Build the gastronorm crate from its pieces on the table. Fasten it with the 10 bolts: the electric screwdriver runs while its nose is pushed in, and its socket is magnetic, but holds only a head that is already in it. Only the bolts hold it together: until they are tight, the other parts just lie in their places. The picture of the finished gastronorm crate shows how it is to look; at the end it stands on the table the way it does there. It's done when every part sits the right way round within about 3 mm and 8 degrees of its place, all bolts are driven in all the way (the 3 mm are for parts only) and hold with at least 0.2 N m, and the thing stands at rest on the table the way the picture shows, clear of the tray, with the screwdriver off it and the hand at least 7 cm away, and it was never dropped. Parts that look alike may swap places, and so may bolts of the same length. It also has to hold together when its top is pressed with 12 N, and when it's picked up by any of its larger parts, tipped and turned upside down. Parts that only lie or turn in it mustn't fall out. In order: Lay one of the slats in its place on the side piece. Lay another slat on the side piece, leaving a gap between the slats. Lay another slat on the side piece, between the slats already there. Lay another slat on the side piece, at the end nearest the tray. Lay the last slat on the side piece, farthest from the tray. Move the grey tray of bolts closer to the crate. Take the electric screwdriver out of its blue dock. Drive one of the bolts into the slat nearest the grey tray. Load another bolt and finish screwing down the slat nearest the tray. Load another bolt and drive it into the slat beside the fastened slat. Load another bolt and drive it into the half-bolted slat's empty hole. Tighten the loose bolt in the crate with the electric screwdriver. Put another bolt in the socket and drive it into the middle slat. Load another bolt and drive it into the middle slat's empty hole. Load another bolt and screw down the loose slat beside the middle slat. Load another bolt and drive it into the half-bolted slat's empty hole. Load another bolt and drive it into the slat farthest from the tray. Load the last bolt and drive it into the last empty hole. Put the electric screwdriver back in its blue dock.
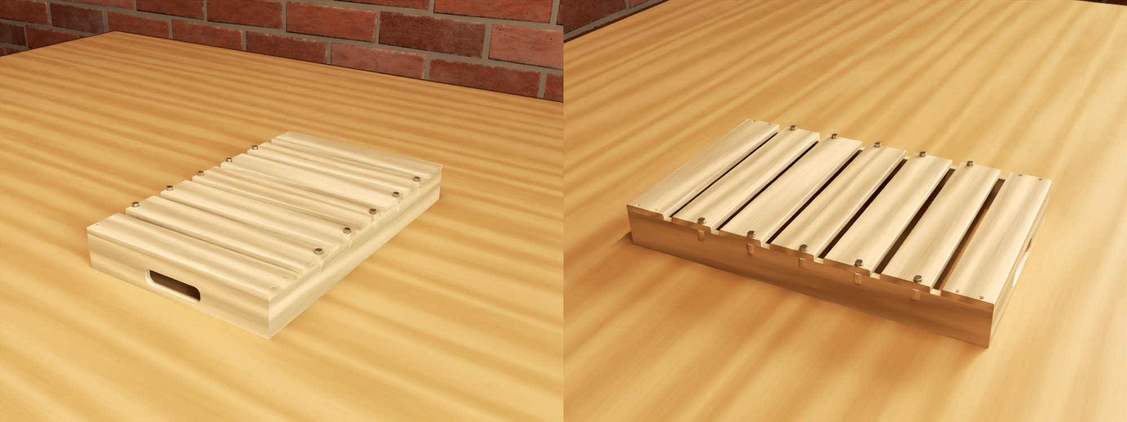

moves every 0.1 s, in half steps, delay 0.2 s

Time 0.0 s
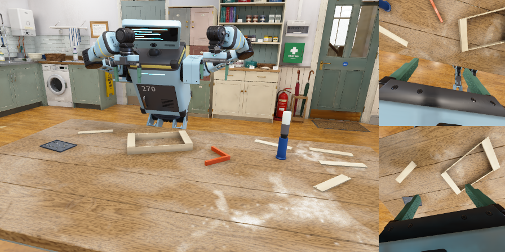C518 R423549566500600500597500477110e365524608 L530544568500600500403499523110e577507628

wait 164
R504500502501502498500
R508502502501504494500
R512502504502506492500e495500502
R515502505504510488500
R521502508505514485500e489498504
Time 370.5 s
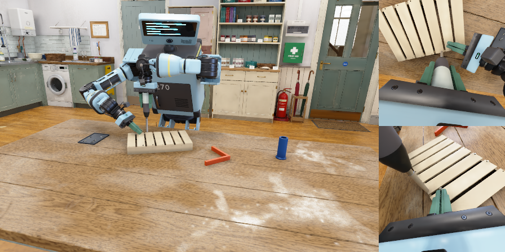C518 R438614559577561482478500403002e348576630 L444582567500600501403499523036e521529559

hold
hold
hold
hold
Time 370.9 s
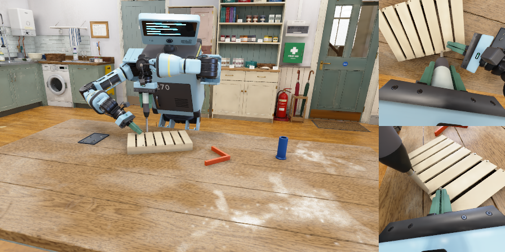C518 R438614559577561482478500403002e348576630 L444582567500600501403499523036e521529559

L500506500
hold
L501508498
hold
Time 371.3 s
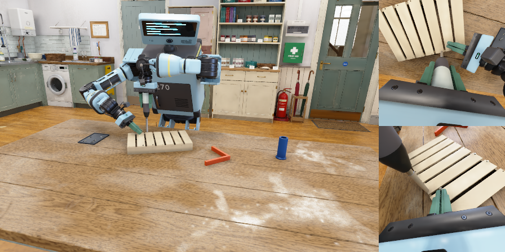C518 R438614559577561482478500403002e348576630 L444582567500600501403499523036e521529559

L500508500
hold
hold
hold
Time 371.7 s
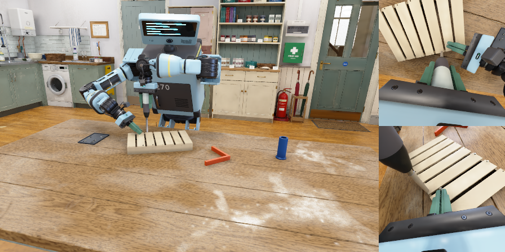C518 R438614559577561482478500403002e348576630 L444582567499600501403499523036e521529559

hold
L501508498
hold
hold
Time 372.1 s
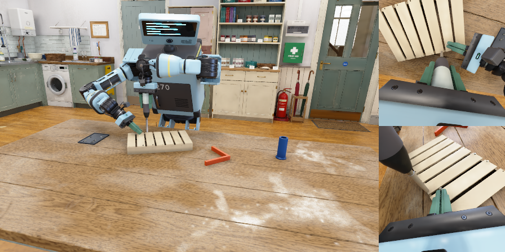C518 R438614559577561482478500403002e348576630 L444582567500600501403499523036e521529559

hold
hold
hold
hold
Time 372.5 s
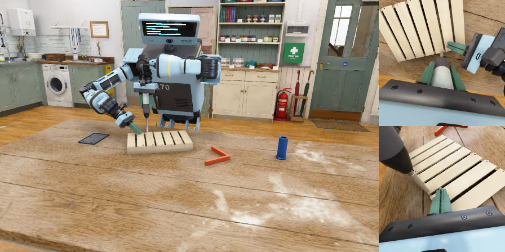C518 R438614559577561482478500403002e348576630 L444582567499600501403499523036e521529559

L500508500
hold
hold
hold
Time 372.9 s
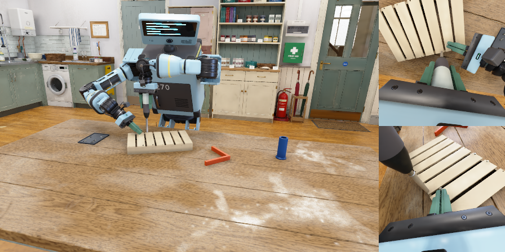C518 R438614559577561482478500403002e348576630 L444583567499600501403499523036e521529559

hold
hold
hold
hold
